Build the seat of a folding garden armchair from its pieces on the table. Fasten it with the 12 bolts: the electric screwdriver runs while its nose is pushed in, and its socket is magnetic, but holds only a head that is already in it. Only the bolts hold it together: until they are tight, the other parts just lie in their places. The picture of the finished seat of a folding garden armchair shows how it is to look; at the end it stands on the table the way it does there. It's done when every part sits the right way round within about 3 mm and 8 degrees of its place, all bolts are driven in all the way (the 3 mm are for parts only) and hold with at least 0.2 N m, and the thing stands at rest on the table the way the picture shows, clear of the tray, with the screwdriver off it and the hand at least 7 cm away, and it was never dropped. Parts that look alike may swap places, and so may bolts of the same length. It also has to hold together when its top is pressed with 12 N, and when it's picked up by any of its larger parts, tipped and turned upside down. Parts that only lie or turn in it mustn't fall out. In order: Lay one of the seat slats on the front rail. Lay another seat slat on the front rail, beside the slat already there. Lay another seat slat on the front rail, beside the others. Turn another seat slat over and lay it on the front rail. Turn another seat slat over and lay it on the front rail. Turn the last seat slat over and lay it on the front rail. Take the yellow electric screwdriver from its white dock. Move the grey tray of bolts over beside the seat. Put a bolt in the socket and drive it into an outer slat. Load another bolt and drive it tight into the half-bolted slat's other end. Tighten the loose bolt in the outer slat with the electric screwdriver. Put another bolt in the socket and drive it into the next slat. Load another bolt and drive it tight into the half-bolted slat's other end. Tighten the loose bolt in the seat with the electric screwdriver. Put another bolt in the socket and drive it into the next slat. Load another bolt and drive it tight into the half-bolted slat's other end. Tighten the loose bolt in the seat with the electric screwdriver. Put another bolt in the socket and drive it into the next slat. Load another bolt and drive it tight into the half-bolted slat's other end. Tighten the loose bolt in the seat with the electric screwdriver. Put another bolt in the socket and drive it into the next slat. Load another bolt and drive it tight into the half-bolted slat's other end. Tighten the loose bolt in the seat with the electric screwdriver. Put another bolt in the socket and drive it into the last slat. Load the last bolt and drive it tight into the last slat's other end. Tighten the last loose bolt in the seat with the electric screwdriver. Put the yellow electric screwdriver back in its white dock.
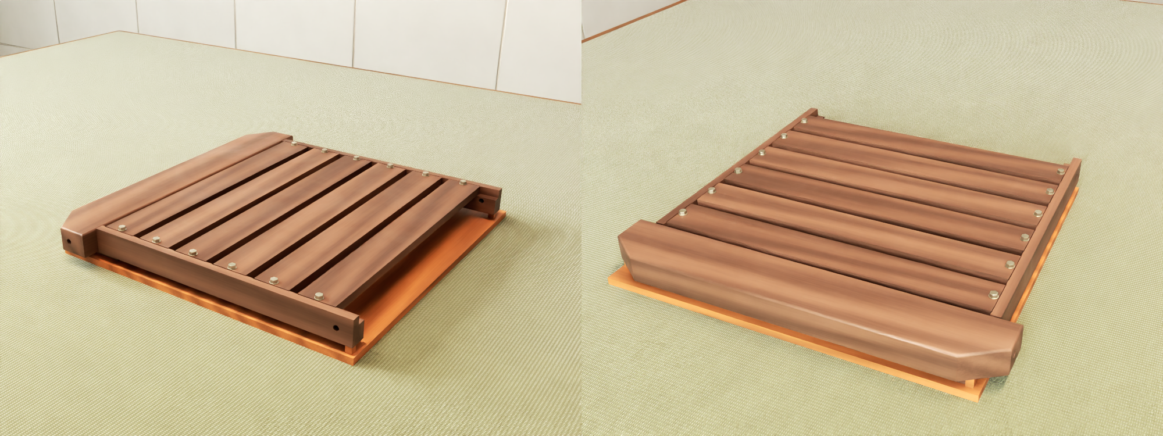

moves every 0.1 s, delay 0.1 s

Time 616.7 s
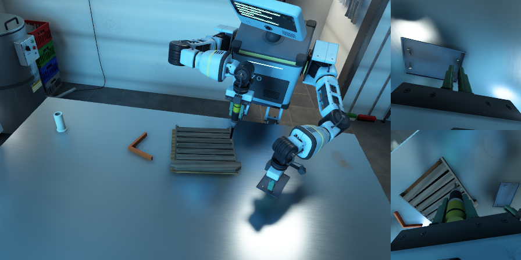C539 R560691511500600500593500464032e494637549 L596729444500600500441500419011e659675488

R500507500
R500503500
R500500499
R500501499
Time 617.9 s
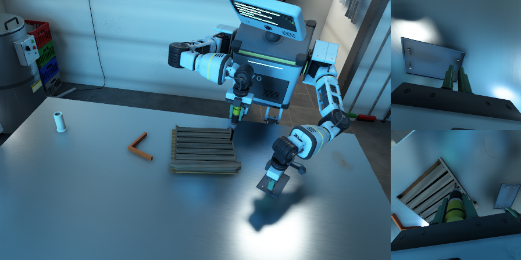C539 R560693512500600500593500464032e493639549 L596730444500600500441500419011e659675488

R500500499
R501501500
R501503500
R500505500
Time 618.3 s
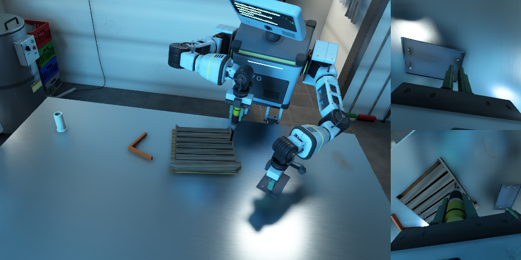C539 R560693511500600500593500464032e494639549 L596729444500600500441500419011e659675488

R500505499
R500505499
hold
R500504500
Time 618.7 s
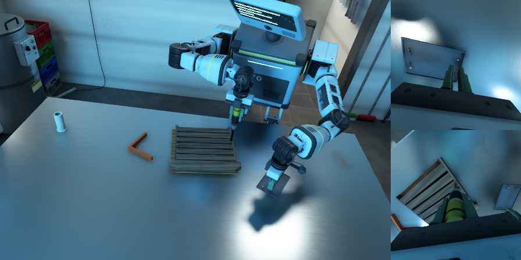C539 R561694511500600501593500464032e494639549 L596729444500600500441500419011e659675488

hold
hold
hold
hold
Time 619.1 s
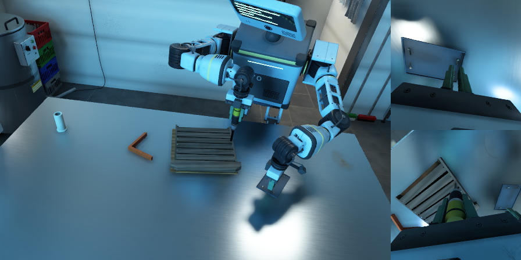C539 R561694511500600500593500464032e494639549 L596729444500600500441500419011e659675488

R500504499
hold
hold
R500504500
